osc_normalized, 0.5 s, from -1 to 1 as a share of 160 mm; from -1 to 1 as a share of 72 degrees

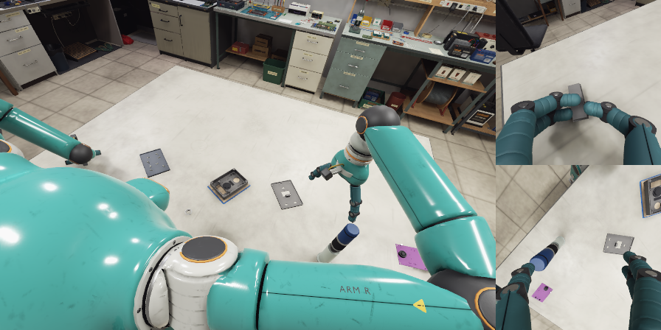R 381 -421 1053, 0 0 -100, 64 76 0, 126, tips 0 -75 146, 12 74 147, -12 74 147. L 329 554 783, 30 68 -67, 84 -52 -15, 9, tips 0 16 130, 12 -5 129, -12 -15 131. Base. Camera -34 -304 1530, 64 20 -74, 38 -92 8

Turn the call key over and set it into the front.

[0.000, 0.000, 0.000, 0.000, 0.000, 0.000, -1.00, 0.000, 0.000, 0.000, 0.000, 0.000, 0.000, 0.000, 0.000, 0.000, -0.005, 0.040, 0.074, -0.139, -0.328, 0.318, 1.00, 0.000, 0.000, 0.000, 0.000, 0.000, 0.000, 0.000, 0.000, 0.000, 0.000, 0.000, 0.000]
